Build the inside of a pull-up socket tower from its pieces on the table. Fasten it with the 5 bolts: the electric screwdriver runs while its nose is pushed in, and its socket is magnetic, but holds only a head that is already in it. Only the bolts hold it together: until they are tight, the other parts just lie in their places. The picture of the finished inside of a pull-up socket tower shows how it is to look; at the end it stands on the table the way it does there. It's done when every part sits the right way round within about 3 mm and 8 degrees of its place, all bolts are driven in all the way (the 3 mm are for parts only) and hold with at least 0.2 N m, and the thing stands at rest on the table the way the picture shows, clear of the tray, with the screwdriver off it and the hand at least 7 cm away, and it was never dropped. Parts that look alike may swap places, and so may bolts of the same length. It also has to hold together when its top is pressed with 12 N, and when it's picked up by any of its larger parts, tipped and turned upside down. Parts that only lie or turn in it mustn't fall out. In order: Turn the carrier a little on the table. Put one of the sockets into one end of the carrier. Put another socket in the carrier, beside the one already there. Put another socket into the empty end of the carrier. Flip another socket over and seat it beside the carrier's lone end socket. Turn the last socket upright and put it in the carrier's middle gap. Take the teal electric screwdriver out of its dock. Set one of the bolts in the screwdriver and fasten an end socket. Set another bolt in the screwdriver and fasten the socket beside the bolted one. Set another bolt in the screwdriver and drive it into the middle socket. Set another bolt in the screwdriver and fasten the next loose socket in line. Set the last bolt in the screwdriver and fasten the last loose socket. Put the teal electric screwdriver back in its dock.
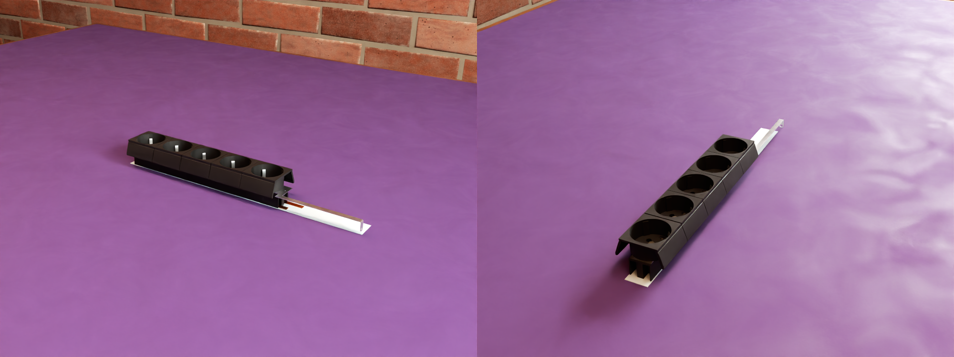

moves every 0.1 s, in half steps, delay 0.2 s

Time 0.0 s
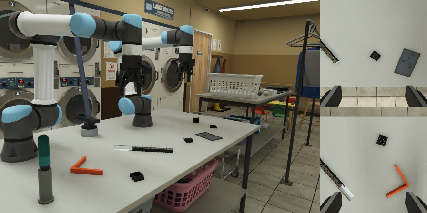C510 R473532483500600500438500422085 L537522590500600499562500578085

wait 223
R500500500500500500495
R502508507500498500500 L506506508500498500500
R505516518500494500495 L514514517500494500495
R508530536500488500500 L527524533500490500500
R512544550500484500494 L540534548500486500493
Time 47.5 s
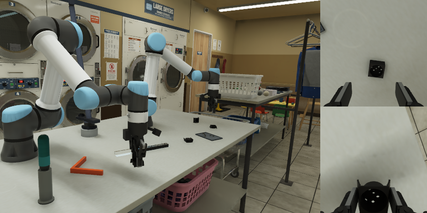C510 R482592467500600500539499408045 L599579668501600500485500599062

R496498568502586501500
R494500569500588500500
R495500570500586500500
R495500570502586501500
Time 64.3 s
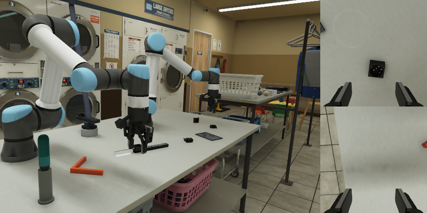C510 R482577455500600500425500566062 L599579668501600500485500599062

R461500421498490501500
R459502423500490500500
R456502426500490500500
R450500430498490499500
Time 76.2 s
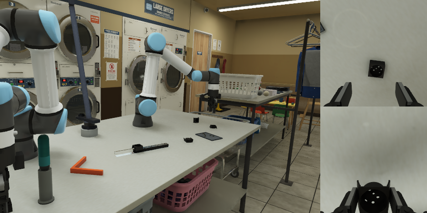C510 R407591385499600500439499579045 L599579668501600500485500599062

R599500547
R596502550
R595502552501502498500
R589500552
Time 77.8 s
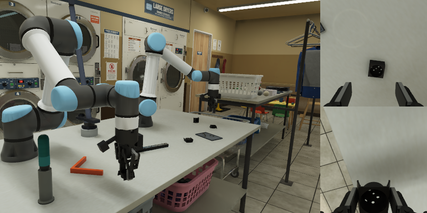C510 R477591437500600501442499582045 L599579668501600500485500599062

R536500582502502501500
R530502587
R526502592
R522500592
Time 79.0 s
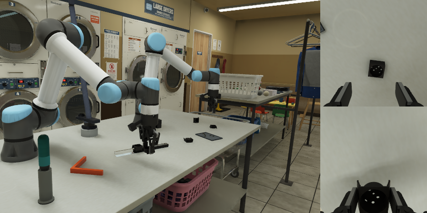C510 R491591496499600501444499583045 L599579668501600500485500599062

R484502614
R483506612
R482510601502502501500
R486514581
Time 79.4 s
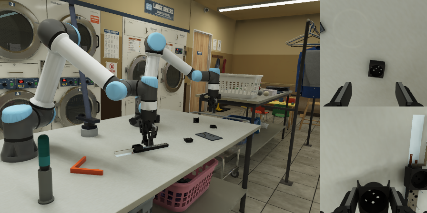C510 R489591521499600501444499583045 L599579668501600500485500599062

R489520557
R493522531
R496518511
R499510502
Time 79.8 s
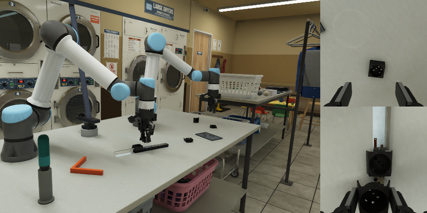C510 R486594539499600501445498584045 L599579668501600500485500599062

hold
hold
hold
hold
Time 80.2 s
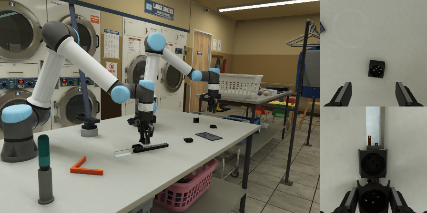C510 R485596540499600502445498584045 L599579668501600500485500599062

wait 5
R500504500
R500508500
R500510500
R502510501
R502512501
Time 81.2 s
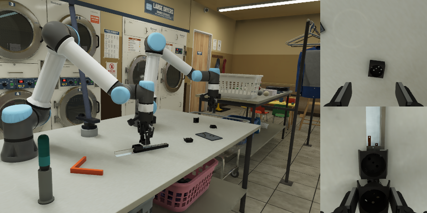C510 R485597540499600502445498584045 L599579668501600500485500599062

R500512500
R500510500
R500510500
R500512500
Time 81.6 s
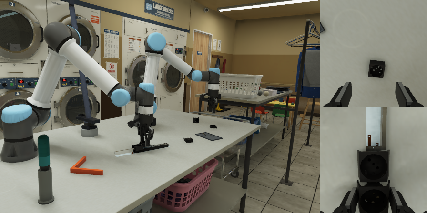C510 R485600540499600502445498584045 L599579668501600500485500599062

R500512500
R500510500
R500506500
R500506500
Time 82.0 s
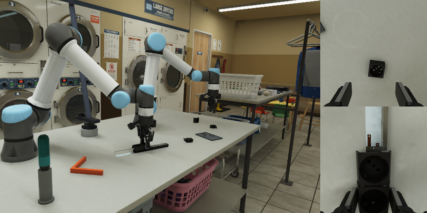C510 R485602540499600502445498584045 L599579668501600500485500599062

R500500500
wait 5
R500502500
R498504499
R498506499500498500500
R500508500
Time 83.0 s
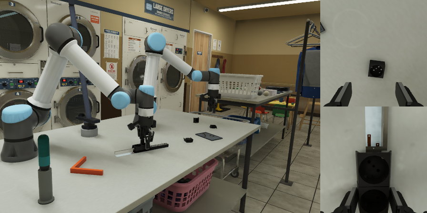C510 R485602540499600502445498584045 L599579668501600500485500599062

R499506502500502500500
R498506501500504500500
R498506499502500501500
R498506499502496501500
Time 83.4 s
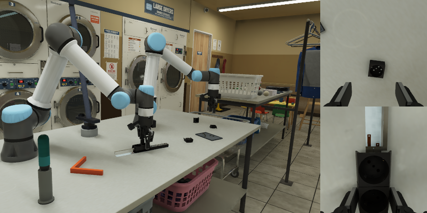C510 R485602541500600501446499584045 L599579668501600500485500599062

R500506500499500502500
R500506500499504502500
R499506502500502500500
R498504499501498498500
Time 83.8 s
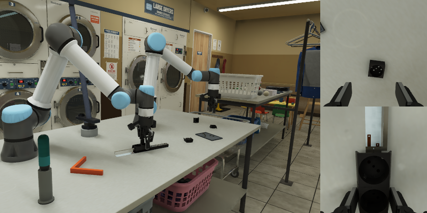C510 R485603540498600502446498584045 L599579668501600500485500599062

hold
hold
hold
hold
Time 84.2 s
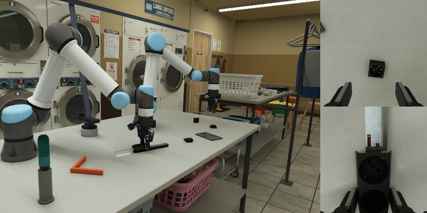C510 R485603540499600502445498584045 L599579668501600500485500599062

hold
R500506500500500500514
R500506500500500500513
hold
R500498500500500500500
R500496500
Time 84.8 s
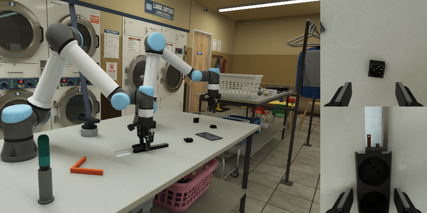C510 R485603540499600502445498584058 L599579668501600500485500599062

R500488500
R499476502500500500504
R499460502
R500450500
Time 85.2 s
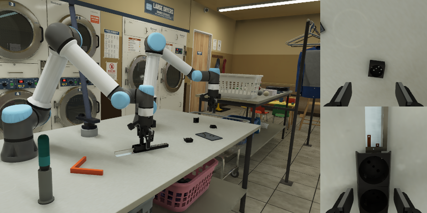C510 R485602540499600502445498584058 L599579668501600500485500599062

R500454500
R500468500
R500486500
hold
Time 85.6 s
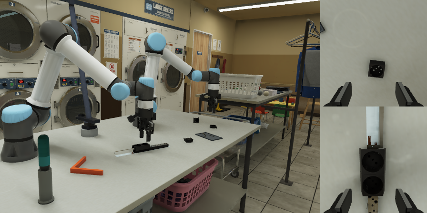C510 R485592541499600502445498584062 L599579668501600500485500599062

hold
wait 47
R501500498
R496496493 L502502501500490500500
R490490484 L504506501500476500500
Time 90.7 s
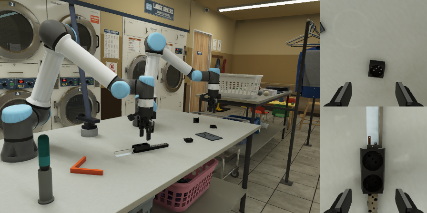C510 R485591541499600502445498584062 L599579668501600500485500599062

R479482466500498500500 L505514504500458500500
R468474448500496500503 L507518504500440500500
R458470431500494500503 L509522505500424500500
R451470422500494500494 L511524505500414500500
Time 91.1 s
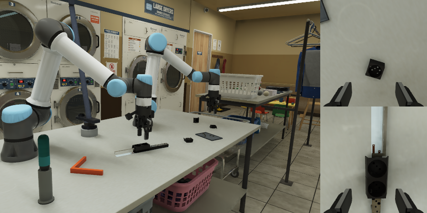C510 R482588535499600502444498583062 L599581669501600500462501593062

R449470420500494500500 L511526505500412500500
R450468418500494500500 L511526505500414500500
R450468418498494501500 L509526505501420498500
R450468416498494501500 L509530505501424498500
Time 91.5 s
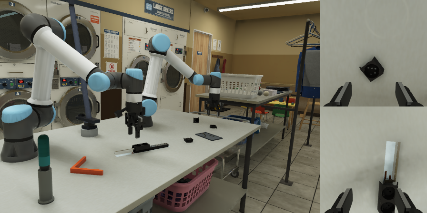C510 R471581518500600503440498580060 L602586670501600500414501551062

R448468415498492501500 L508536502500442500500
R448468417499492502503 L504540501500462500500
R450466418499494502500 L502532501501480498500
R450468418498494501495 L500524500
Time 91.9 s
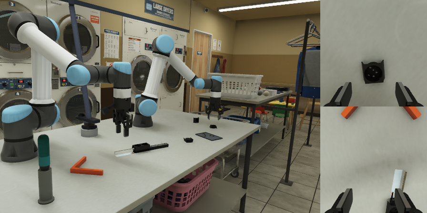C510 R460575500501600502436499577060 L604593671501600500400501504062

R448468415498494501500
R448468415499494502500 L500504500500500500500
R450468418499494502500
R448466417498494501500
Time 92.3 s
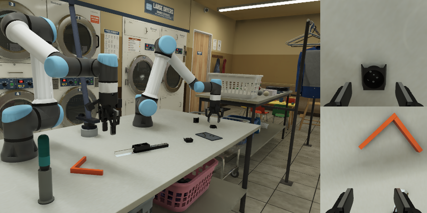C510 R449568482501600502433499574059 L604597671501600500400501499062

R448466417498494501500
R448466415498494501500
R448468415499494502503
R448468415499494502500
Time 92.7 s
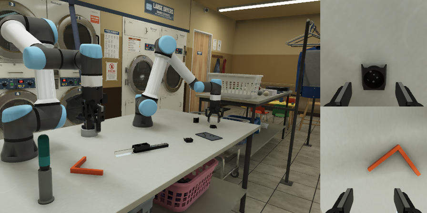C510 R438561464501600501429500571059 L604598671501600500400501498062

R448468415498494501497
R447466415497494503500
R448468415499494504500
R450468416499494502500
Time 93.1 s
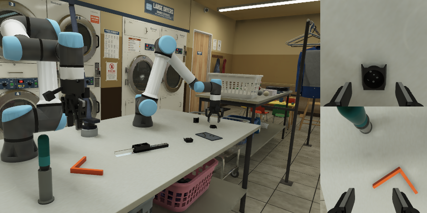C510 R427553446501600501426500567056 L604598671501600500400501498062

R452470423499494502500
R458474433499494502500
R469482451
R479488466498498501500
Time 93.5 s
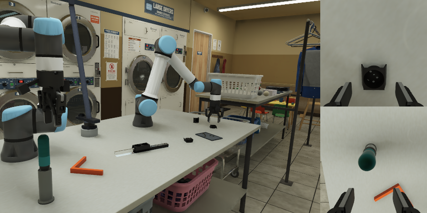C510 R417547429500600501423500564056 L604598671501600500400501498062

R490494484
hold
hold
hold
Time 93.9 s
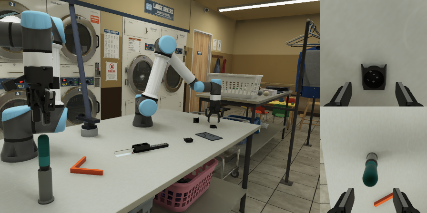C510 R413544422500600500422500563056 L604598671501600500400501498062

R500500500
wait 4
L500502500
L500510500
L500518500500500500496
L500528500
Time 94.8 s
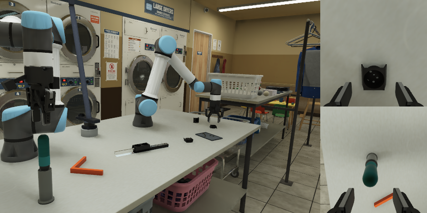C510 R413545423500600500422500563056 L604598671501600500400501498062

L500534500500500500494
L498532499
L500524500
L499514502
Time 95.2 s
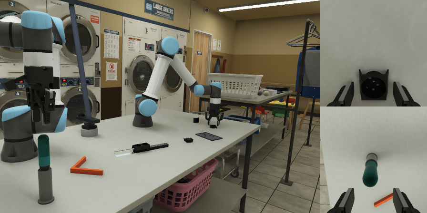C510 R413544423500600500422500563056 L604604671501600500400501498056

L499506502
L500500500
L500500500500500500483
L500500500
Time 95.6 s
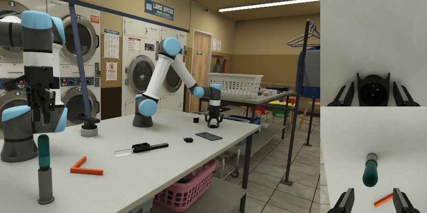C510 R413544423500600500422500563056 L604607671501600500400501498056

hold
hold
hold
L500500500500500500492
hold
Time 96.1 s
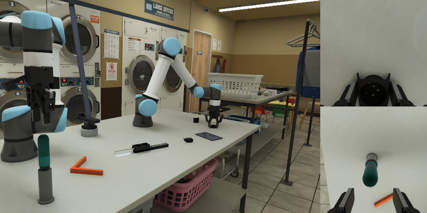C510 R413544423500600500422500563056 L604607671501600500400501498045

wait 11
L500498500
L500488500
L501474498
L501456498
L497446495
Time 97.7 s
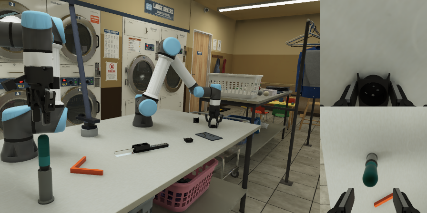C510 R413544423500600500422500563056 L604606671501600500400501498045

L488442486500504500500
L476452470500508500500
L461468450500512500500
L446484436500518500500
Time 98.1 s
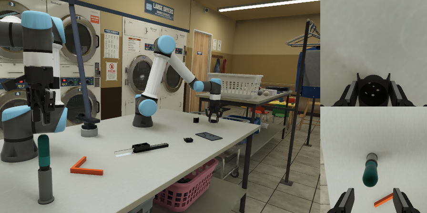C510 R413544423500600500422500563056 L602595669501600500400501500045

L439494427500520500500
L437498420499520502500
L435500419499520502500
L432500421500522500500
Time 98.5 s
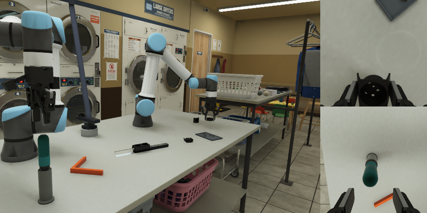C510 R413544423500600500422500563056 L592590656502600500401502512045

L432500421498522499500
L433502419498520501500
L433502417498520501500
L435500419500522500500
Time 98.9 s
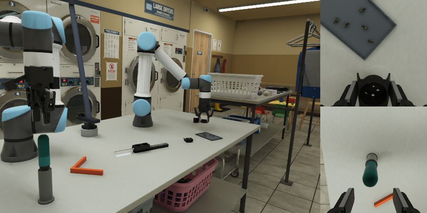C510 R413545423500600500422500563056 L577590638502600501404502527045

L433498419498522499500
L433500419498520501500
L433500419498520501500
L433500419498522501500
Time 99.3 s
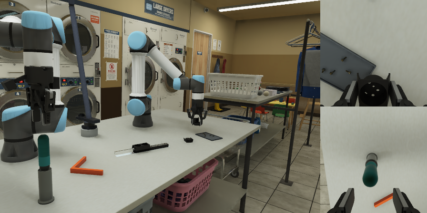C510 R413545423500600500422500563056 L563590620503600500409503542045

L433500419498522501500
L431500418498522501500
L433500419498520501500
L433500417498522499500
